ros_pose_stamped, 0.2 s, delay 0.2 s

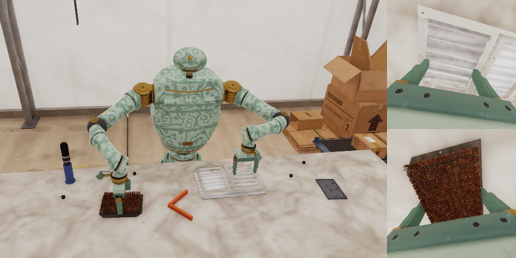R 587 -364 26, 0 0 -100, -100 8 0, 109. L 492 227 72, 0 0 -100, 1 -100 0, 94. Base. Camera 1699 -284 1013, -85 17 -49, 18 98 4
right_pose: {position: {x: 0.5873, y: -0.3640, z: 0.0257}, orientation: {x: -0.680, y: 0.733, z: -0.001, w: 0.001}}
right_gripper: {position: 0.1093}
left_pose: {position: {x: 0.4924, y: 0.2270, z: 0.0722}, orientation: {x: 1.000, y: 0.007, z: -0.002, w: 0.000}}
left_gripper: {position: 0.0940}
base: {forward: 0.0000, left: 0.0000, turn_left: 0.000}

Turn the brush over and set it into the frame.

right_pose: {position: {x: 0.5868, y: -0.3638, z: 0.0315}, orientation: {x: -0.680, y: 0.733, z: 0.000, w: 0.001}}
right_gripper: {position: 0.0700}
left_pose: {position: {x: 0.4928, y: 0.2232, z: 0.0757}, orientation: {x: 0.999, y: -0.019, z: 0.006, w: 0.025}}
base: {forward: 0.0000, left: -0.0001, turn_left: 0.000}
